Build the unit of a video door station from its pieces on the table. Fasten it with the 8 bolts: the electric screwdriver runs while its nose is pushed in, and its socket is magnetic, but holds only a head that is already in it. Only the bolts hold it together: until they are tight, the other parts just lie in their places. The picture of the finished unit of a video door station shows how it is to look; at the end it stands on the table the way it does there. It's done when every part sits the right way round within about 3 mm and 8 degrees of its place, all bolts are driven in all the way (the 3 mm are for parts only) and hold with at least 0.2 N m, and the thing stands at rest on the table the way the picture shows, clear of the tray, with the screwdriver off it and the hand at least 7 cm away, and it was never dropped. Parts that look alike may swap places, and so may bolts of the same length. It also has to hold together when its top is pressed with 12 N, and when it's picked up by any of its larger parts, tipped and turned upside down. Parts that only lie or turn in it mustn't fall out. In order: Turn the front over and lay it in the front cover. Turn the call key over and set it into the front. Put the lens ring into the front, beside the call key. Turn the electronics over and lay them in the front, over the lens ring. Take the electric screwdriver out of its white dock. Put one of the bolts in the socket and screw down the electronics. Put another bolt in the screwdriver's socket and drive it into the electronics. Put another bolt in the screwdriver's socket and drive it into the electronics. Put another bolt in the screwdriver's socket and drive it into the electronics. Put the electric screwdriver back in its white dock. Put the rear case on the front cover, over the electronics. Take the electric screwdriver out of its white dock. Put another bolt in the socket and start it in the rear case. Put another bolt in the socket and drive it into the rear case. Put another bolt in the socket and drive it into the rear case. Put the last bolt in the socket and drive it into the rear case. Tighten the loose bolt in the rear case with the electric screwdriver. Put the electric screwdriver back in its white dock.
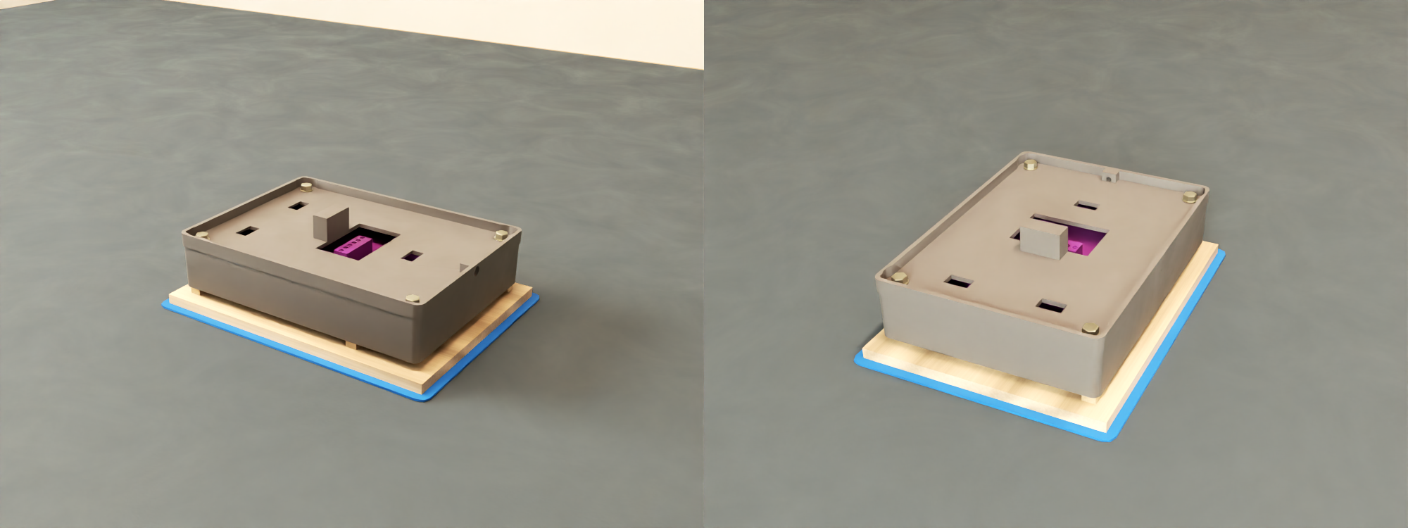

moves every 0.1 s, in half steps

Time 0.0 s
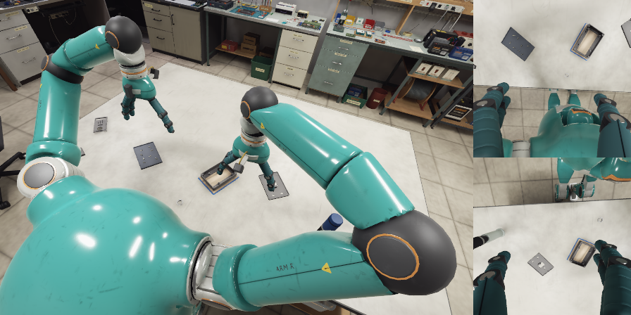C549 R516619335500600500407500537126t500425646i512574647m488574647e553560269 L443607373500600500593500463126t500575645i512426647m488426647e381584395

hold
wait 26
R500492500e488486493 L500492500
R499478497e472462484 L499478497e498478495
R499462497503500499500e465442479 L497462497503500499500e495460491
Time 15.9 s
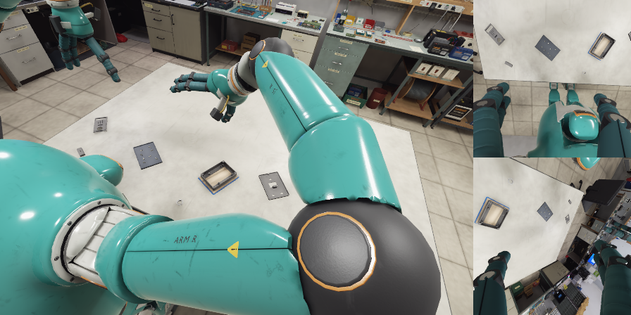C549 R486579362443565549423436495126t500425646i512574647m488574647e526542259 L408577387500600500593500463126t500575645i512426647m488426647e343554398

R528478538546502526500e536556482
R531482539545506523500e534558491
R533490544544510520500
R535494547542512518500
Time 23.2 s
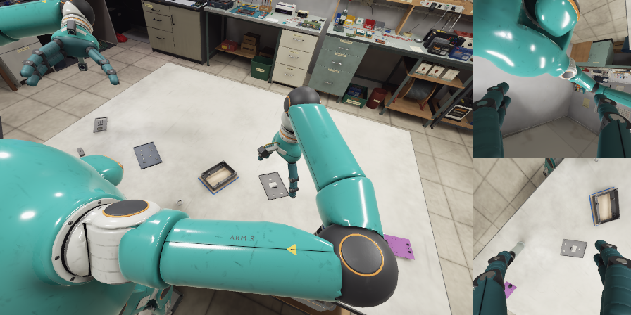C549 R540621342500600500453500588126t500425646i512574647m488574647e543569268 L419563355533520408591521537126t500575645i512426647m488426647e328567399

L535442534420462530500
L537448557417462532500e471520492
L541460578411464536500
L540470597408464539500e471520492
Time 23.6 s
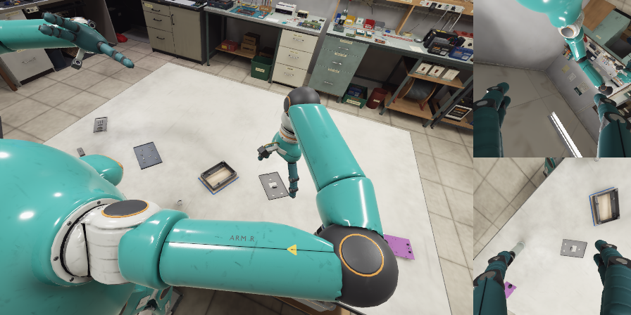C549 R540621342500600500453500588126t500425646i512574647m488574647e543569268 L428551369559476423568566531126t500575645i512426647m488426647e322572397

L536488615405466540500
L531510628402466542500e469518487
L523532637401466541500
L512558648401464541500e465512481
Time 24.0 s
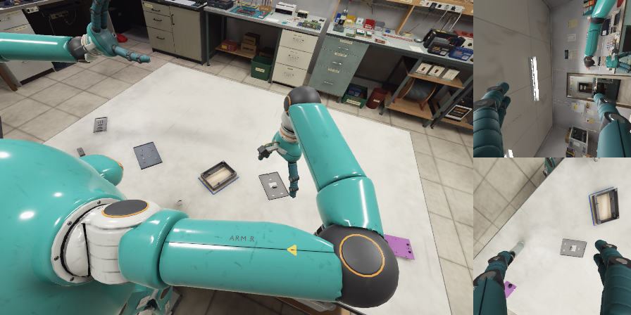C549 R540621342500600500453500588126t500425646i512574647m488574647e542569267 L435555399585457469540590484126t500575645i512426647m488426647e316575394

L498588655401462541500
L476606655409454542500e458498471
L450614650429446546500
L427598634459444550500
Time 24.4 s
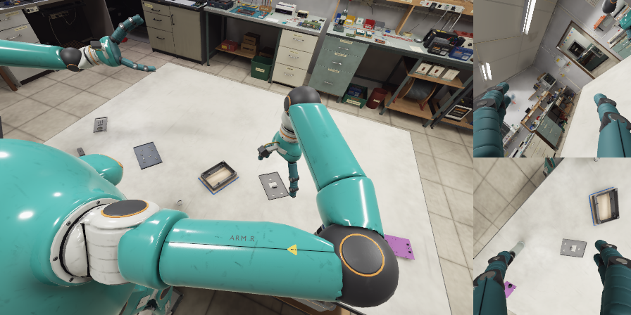C549 R540621342500600500453500588126t500425646i512574647m488574647e542569267 L428578433596484522526578443126t500575645i512426647m488426647e307575389

L412578622489446556500e461472464
L406550610514452560500
L405536603525462565500
L403524596528468568500
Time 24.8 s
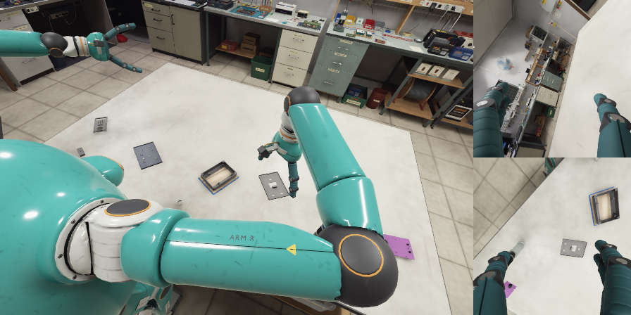C549 R540621342501600500453500588126t500425646i512574647m488574647e542569268 L407590457582521553504590458126t500575645i512426647m488426647e300570382

L403530592522474568500e498490495
L404534584515480567500
L408540570508486564500
L411536556502490562500e511504511
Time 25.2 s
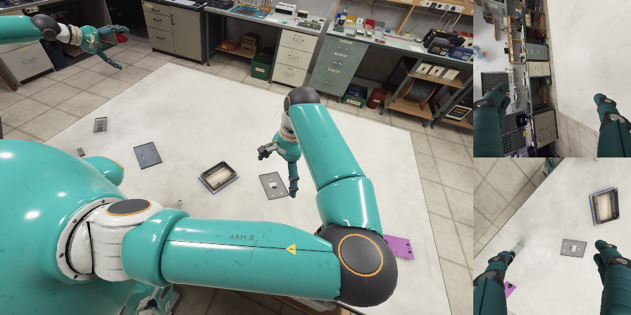C549 R540621342500600500453500588126t500425646i512574647m488574647e542569268 L386599474557550565465587465126t500575645i512426647m488426647e301569382

L415542542495494559500
L418544531488496554500e517510516
L423542518484500550500
L427538509481504546500e515508515
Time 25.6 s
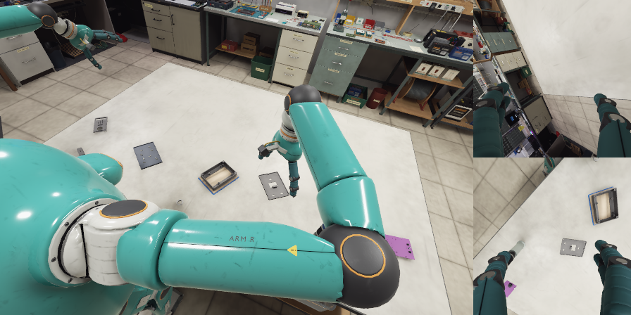C549 R540621342501600500453500588126t500425646i512574647m488574647e542569267 L368608479532573560435563458126t500575645i512426647m488426647e303570384

L434548498476506542500
L437530491476508536500e514512514
L440516483476510531500
L445526477473512528500
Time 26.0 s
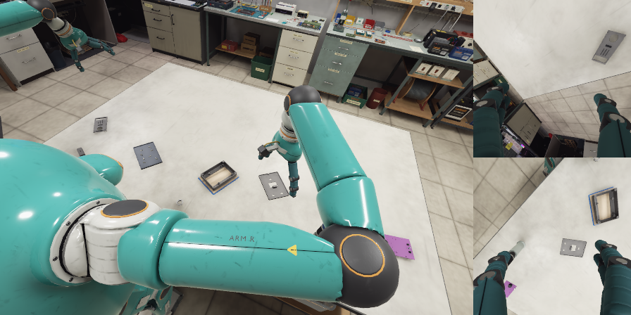C549 R540621342500600500453500588126t500425646i512574647m488574647e542569267 L354615476515589543419536454126t500575645i512426647m488426647e306572387

L454528474472514525500e514512514
L459516474474514520500
L464516472473512517500
L469506472475512513500e511508509
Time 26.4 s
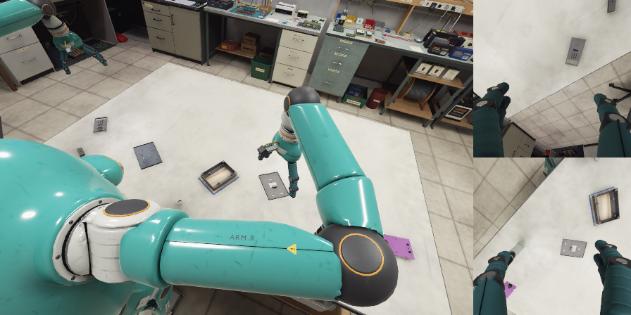C549 R540621342500600500453500588126t500425646i512574647m488574647e543569268 L345619470505597523410515458126t500575645i512426647m488426647e309574390

L473510471476512510500
L476510475479512509500
L480502476482510508500
L483504478482508506500
